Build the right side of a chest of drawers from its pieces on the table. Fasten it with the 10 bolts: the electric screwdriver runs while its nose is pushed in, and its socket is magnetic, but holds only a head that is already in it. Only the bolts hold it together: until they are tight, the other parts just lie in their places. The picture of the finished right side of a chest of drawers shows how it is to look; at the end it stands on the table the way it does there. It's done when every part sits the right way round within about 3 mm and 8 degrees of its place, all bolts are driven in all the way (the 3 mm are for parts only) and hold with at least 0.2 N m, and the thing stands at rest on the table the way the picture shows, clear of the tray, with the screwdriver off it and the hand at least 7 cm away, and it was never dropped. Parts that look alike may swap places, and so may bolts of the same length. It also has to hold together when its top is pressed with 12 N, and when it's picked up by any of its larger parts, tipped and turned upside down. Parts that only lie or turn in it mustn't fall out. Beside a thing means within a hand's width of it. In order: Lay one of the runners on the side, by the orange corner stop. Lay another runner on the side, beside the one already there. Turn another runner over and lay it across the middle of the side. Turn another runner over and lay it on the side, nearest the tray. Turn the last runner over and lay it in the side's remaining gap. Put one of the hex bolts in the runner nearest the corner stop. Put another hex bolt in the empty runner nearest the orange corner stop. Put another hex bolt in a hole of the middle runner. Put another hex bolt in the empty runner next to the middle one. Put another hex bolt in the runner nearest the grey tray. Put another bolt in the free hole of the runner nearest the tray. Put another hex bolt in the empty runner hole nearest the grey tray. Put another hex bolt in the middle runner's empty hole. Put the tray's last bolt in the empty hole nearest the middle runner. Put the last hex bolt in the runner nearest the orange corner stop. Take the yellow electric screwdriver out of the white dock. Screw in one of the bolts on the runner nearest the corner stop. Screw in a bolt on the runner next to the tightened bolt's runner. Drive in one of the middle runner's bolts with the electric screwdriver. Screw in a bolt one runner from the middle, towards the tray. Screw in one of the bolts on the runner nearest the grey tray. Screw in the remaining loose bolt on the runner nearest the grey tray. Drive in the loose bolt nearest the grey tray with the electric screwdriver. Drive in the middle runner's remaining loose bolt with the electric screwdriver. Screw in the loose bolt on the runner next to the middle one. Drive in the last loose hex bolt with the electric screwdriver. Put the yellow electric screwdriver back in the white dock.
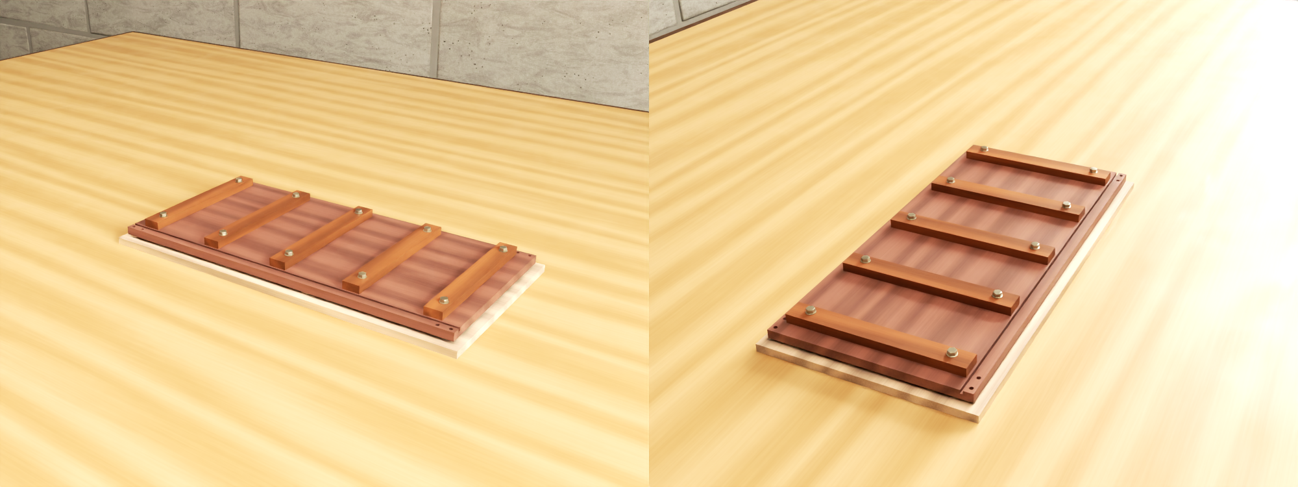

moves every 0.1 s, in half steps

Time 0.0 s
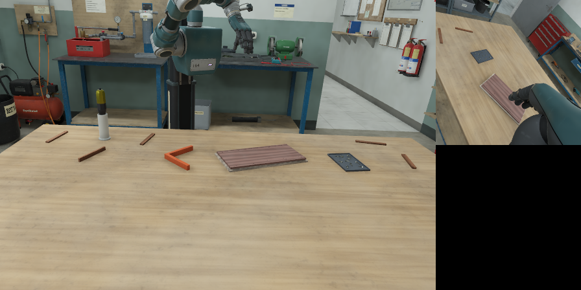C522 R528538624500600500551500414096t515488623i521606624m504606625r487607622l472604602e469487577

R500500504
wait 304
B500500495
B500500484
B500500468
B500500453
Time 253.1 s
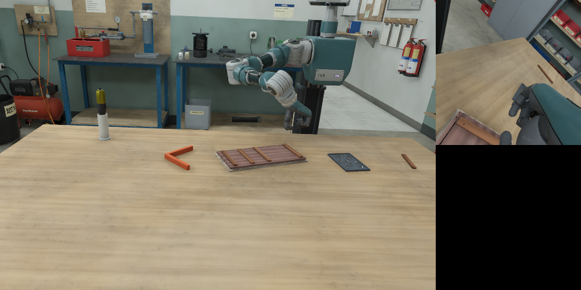C522 R578603549501600505594497533013t517527606i518567607m507544574r490540566l478540559e525559609

B501537501
B501551502
B502559502
B502560502
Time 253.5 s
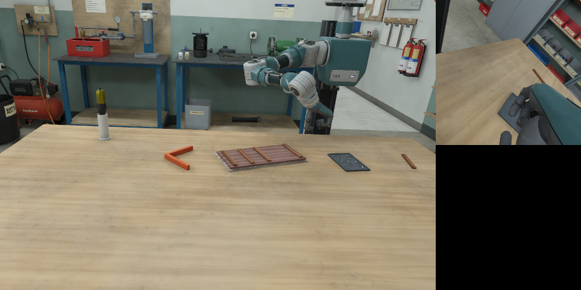C522 R601603548501600505594497534013t517527606i518567607m507544574r490540566l478540559e543559608

B502553501
B501541501
B500525501
hold
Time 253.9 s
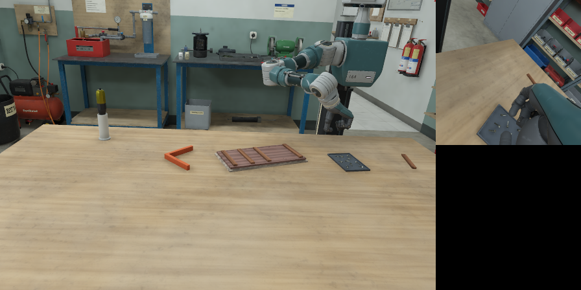C522 R616603548501600505594498534013t517527606i518567607m507544574r490540566l478540559e561559608

hold
hold
hold
hold
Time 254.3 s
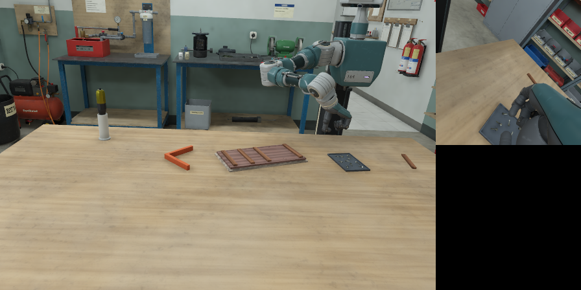C522 R614603548501600505594497534013t517527606i518567607m507544574r490540566l478540559e561559608

hold
hold
hold
hold
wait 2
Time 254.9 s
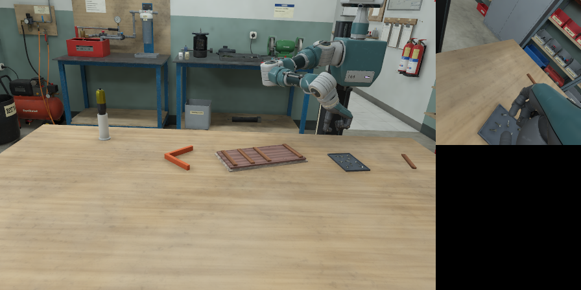C522 R615603548501600505594497534013t517527606i518567607m507544574r490540566l478540559e561559608

hold
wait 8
R508492501
R520478499502504502500
R544470493506508502500
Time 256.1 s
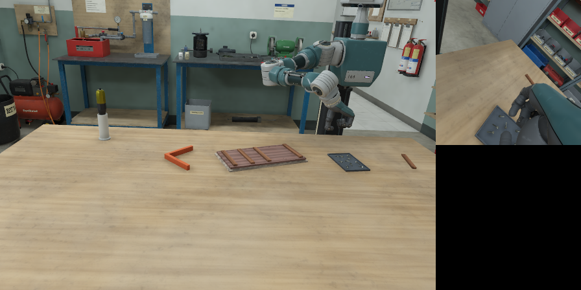C522 R617601548500600506595498532013t517527606i518567607m507544574r490540566l478540559e562559607

R573474483510514503500
R597488477512518505500
R607500477514522505500
R607510479514522505500e557506450
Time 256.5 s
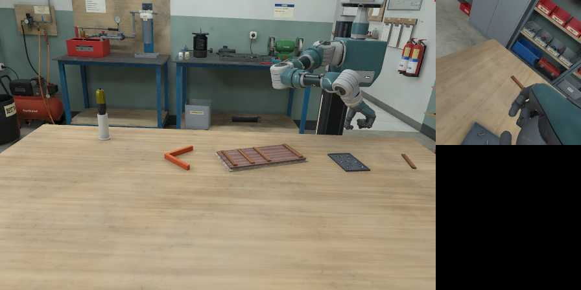C522 R636599544499599516598498520013t517527606i518567607m507544574r490540566l478540559e570559598

R603516479514522503500
R603520477514522503500
R605524479516522503500
R607526479514520501500e573512457
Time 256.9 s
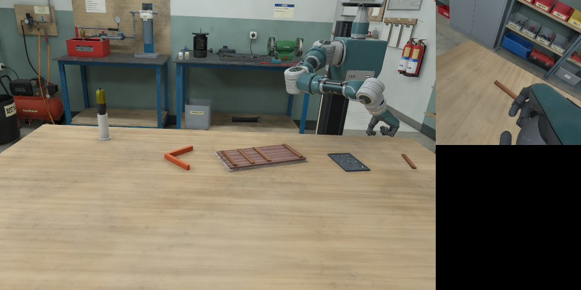C522 R657603539499596527600499505013t517527606i518567607m507544574r490540566l478540559e583562588

R605530479514520501500
R601534477514520501500
R597542477514520501500
R593548478512520499500
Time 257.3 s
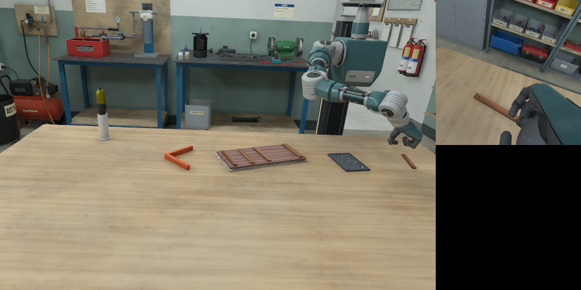C522 R677611535503593537600500491013t517527606i518567607m507544574r490540566l478540559e600565582

R587556480510518499500
R571556485508514499500
R545550491504510500500e552516495
R522536495
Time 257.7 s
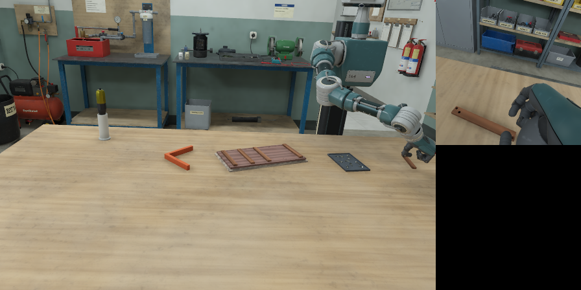C522 R689620532507591542599501483013t517527606i518567607m507544574r490540566l478540559e614570579

R506518498500502498500
hold
hold
hold
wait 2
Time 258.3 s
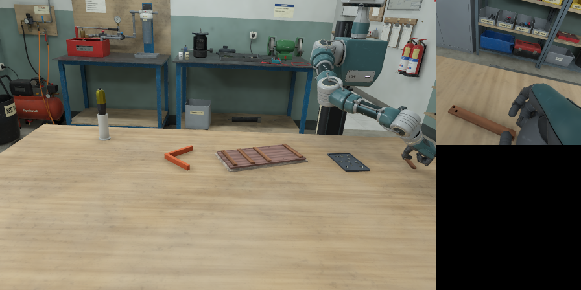C522 R690623532508591542598500482013t517527606i518567607m507544574r490540566l478540559e615570579

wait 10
R502502504
R502508502
R500514500498502502500
R500518500
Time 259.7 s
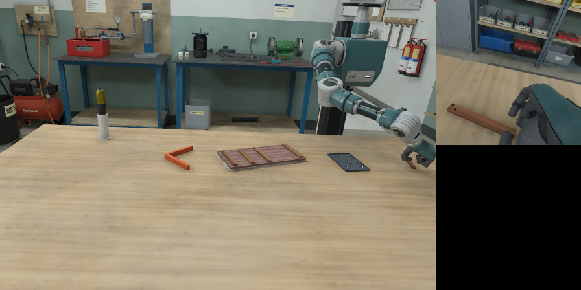C522 R690624531508591541598500481013t517527606i518567607m507544574r490540566l478540559e616571580

R498518502
R500518502
R500516502
R502514502
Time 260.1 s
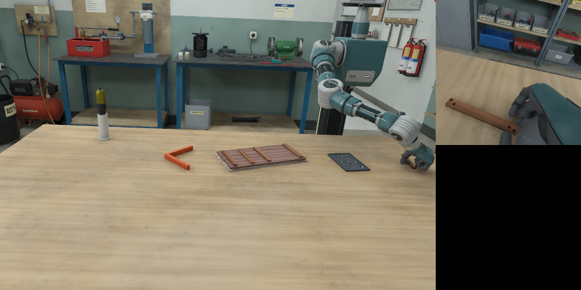C522 R689628531507591541598501481013t517527606i518567607m507544574r490540566l478540559e616573580

R502510500
hold
hold
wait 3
R500500502
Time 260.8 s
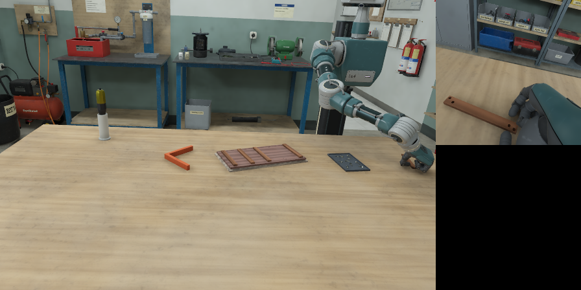C522 R689629531508591541598500481013t517527606i518567607m507544574r490540566l478540559e617573580

R500502502
R502506504
R502506504
R502506502
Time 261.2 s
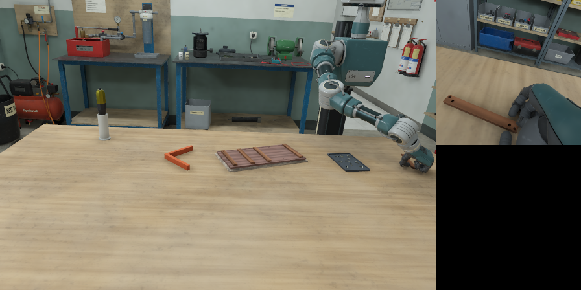C522 R689630531508591541598500481013t517527606i518567607m507544574r490540566l478540559e617573580

R500506502
Rt500503501i500497501
Rt500502500i500498500r500500499
Rt500505499i500496499m500500497r500500497l501500498
Rt500506498i501495498
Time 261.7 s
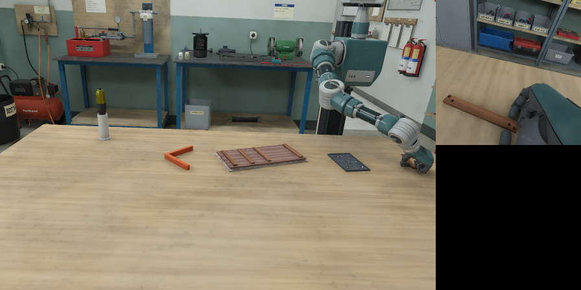C522 R689630531508591541598500481009t518530605i518564607m507544573r490540564l479540558e618573580

Rm500500497r500500497l501500497
Rt500504499m500500497r500500497
Rt500503500i500498500m500500497l500500498
R502504504i500497500m500500497r500500497l500500498
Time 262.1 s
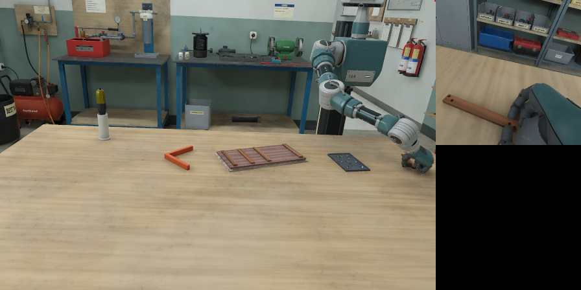C522 R689631531508591541598500481003t518534604i519561606m507544569r490540561l479540555e618574580

Rt500503500m500500497r500500497l500500498
Rt500504499i500496499m500500497l500501498
R500506504m500500497r500501497l500501498
Ri501496499m500500497l500501498
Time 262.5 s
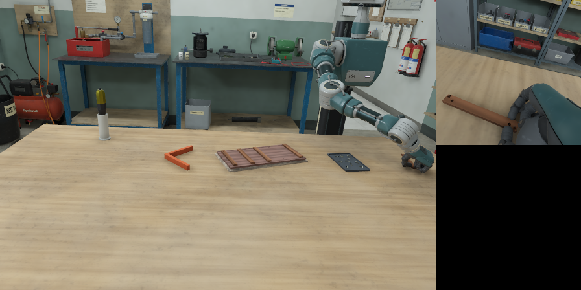C522 R689631531508591541598500481003t518534605i518560606m507544565r491541558l479541553e618574580

hold
Rm500501498r499501499l500501499
Ri500496499l500501499
Rr499501499
Rr500501499
Re532568526
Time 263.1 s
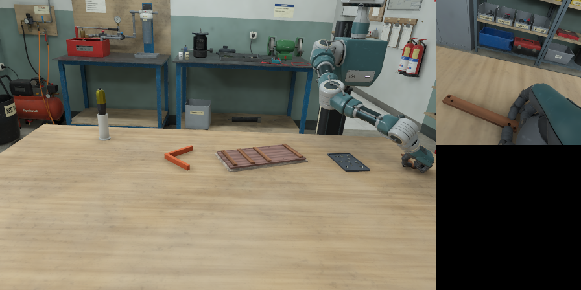C522 R689630531508591541598500481004t518534605i518560606m507545563r490542556l478542551e618574580

Rr500501499
Rt500505499i501495499
R498498504500502502500
R499484508498500502500
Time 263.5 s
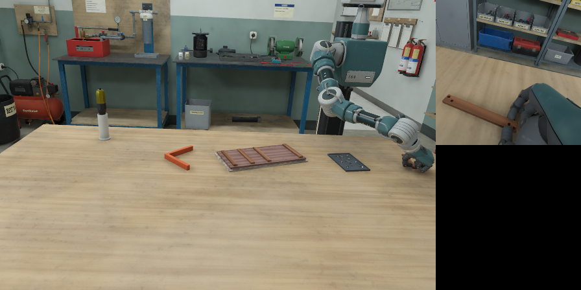C522 R689630531508591541598500481003t518534606i518560607m507545563r490543556l478542551e621582584

R499468508488500503500t500505498
R501450508474500506500t500506497i501494497
R501446508464502508500
R501448510458502509500
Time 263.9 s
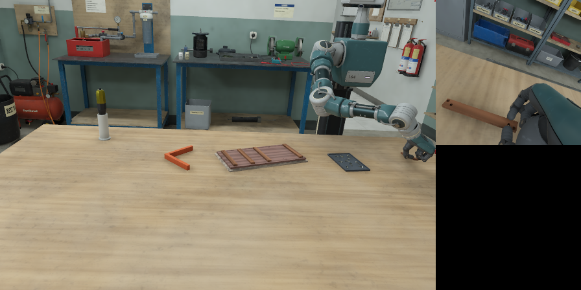C522 R689621532504597523598501480003t518534606i518560608m507545563r490543556l478542551e613582585

R503454510455502509500
R503456510455502509500
R505458510455502511500
R503460508455502511500
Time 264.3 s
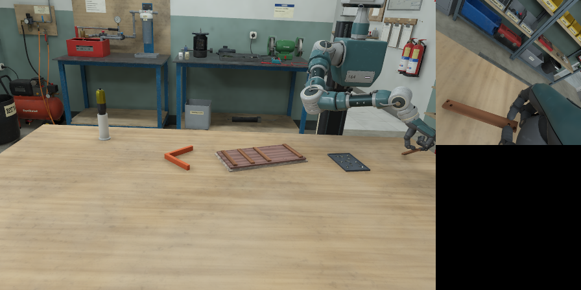C522 R689613532497600491598501478003t518535606i518560608m507545563r490543556l478542551e603581587

R505464510455500511500
R505466510455500509500
R505468510455500511500
R503472510455502511500
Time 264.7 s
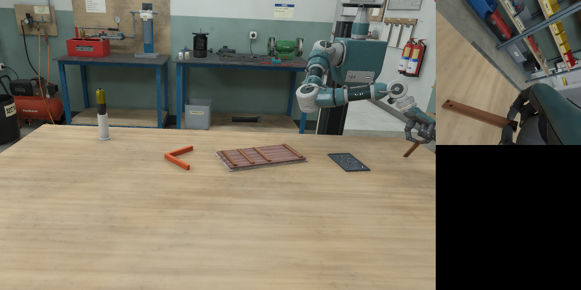C522 R689606532492593464598500478003t518535606i518560608m507545563r490543556l478542551e598580588

R503476510455502511500
R503482510455502511500
R503486510455502511500
R503490510453502511500
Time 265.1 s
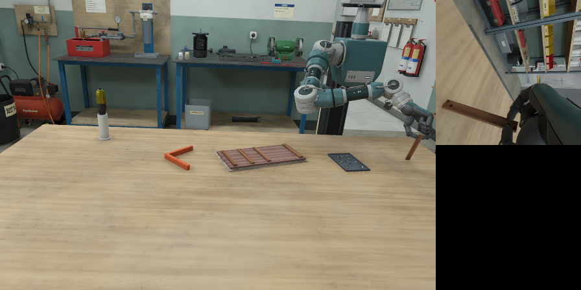C522 R689601533484574434597500476003t518535606i518560608m507545563r490543556l478542551e596582590

R503492510453502513500e499518512
R503494510455502513500
R505496508455502513500
R505502508455502511500
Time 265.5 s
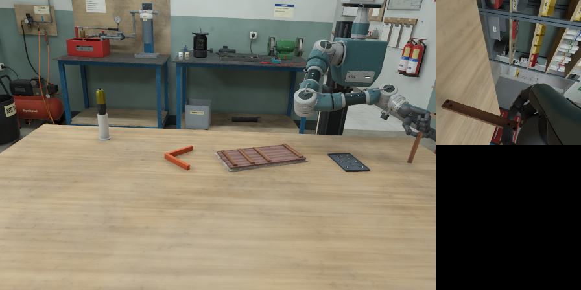C522 R689600533479552417597500475003t518535606i518560608m507545563r490543556l478542551e596586593

R503504508453502511500
R503508508455502513500t501505498
R503512508461500513500
R502516506468500508500
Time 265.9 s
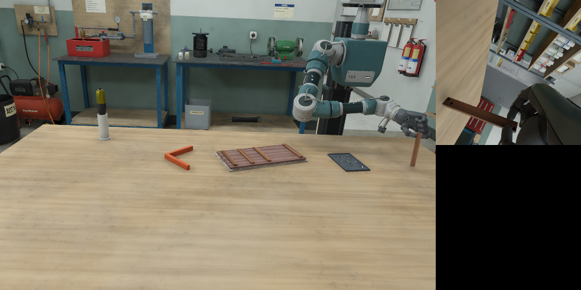C522 R689600534475520405597500474003t518535606i519560608m507545563r490543556l478542551e597593597

R500516504478500505500
R502518502e500508506
R502512500
hold
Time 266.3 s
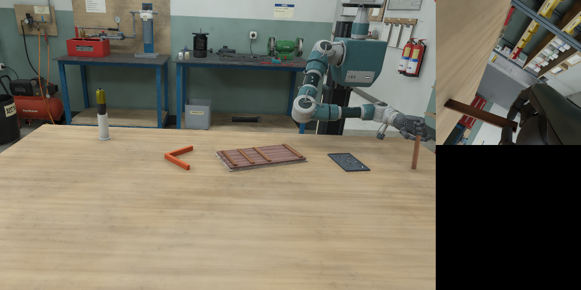C522 R689603534475513404597500474003t518534606i519560607m507545563r490543556l478542551e597596599

hold
Rt501506497
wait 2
Rt501505498i501495498
Rt500502499i500498499
Rt500499500i500501500
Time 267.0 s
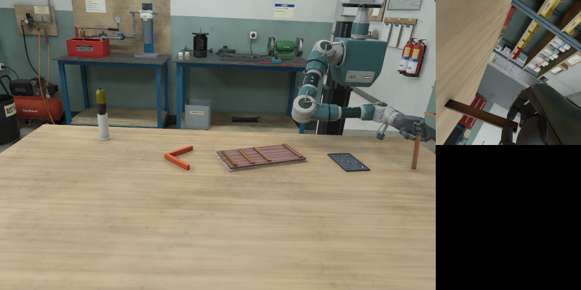C522 R689603534475513404597500474003t517534606i518560607m507545563r490543556l478542551e597596599

R503506510506502500500
R507510522512502497500
R510514531516500495500m500500502r500499501l500499501
R510520533520500495500m500499506r500499502l500500503
